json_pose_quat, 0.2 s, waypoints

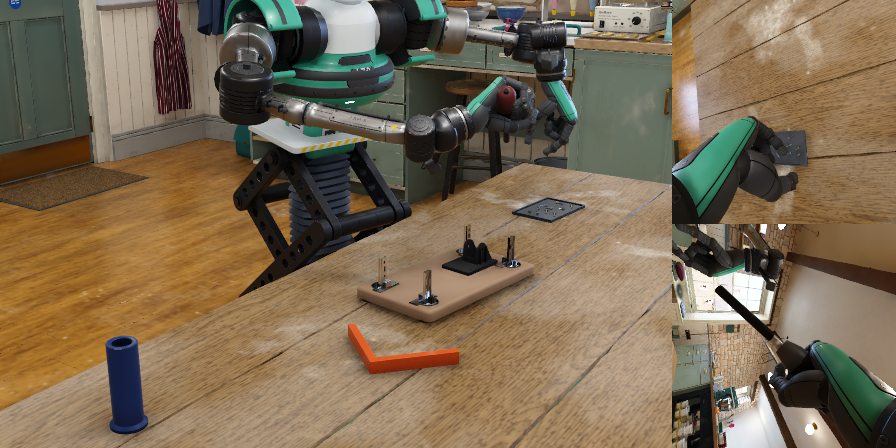R 662 -47 293, 74 65 -16, -41 62 67, 0, tips 35 62 103, 20 36 70, 5 35 71, -9 30 68, -22 29 67. L 448 211 166, -41 -28 -87, -65 -58 49, 15, tips 15 -26 124, 15 -69 125, 7 -43 74, -10 -41 66, -22 -39 59. Base. Camera 1634 -1264 594, -75 59 -31, 62 78 -1
{"right": {"position": [0.662, -0.047, 0.293], "rotation": [0.483, 0.007, 0.761, 0.434], "gripper": 0.000, "thumb": [0.035, 0.062, 0.103], "index": [0.020, 0.036, 0.070], "middle": [0.005, 0.035, 0.071], "ring": [-0.009, 0.030, 0.068], "little": [-0.022, 0.029, 0.067]}, "left": {"position": [0.448, 0.211, 0.166], "rotation": [0.220, 0.878, -0.404, -0.135], "gripper": 0.015, "thumb": [0.015, -0.026, 0.124], "index": [0.015, -0.069, 0.125], "middle": [0.007, -0.043, 0.074], "ring": [-0.010, -0.041, 0.066], "little": [-0.022, -0.039, 0.059]}, "base": [0.000, 0.000, 0.000]}

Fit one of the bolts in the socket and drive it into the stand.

{"right": {"position": [0.662, -0.046, 0.294], "rotation": [0.480, 0.009, 0.763, 0.434], "thumb": [0.034, 0.065, 0.102], "index": [0.020, 0.045, 0.059], "middle": [0.005, 0.042, 0.054], "ring": [-0.011, 0.040, 0.048], "little": [-0.021, 0.039, 0.045]}, "left": {"position": [0.437, 0.251, 0.112], "rotation": [0.094, 0.991, -0.079, -0.058], "thumb": [0.015, -0.026, 0.125], "middle": [0.007, -0.043, 0.073], "little": [-0.022, -0.039, 0.060]}, "base": [0.000, 0.001, 0.000]}
